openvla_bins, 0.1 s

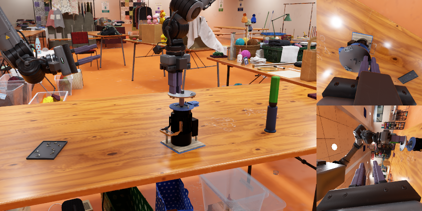R -211 -178 1019, 93 -32 19, 30 95 12, 24. L 58 -54 1062, 1 96 29, -84 16 -52, 10. Base. Camera 1236, -1 -96 -29

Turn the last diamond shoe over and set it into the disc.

128 128 128 128 128 128 66 128 128 128 128 128 128 1 128 128 128
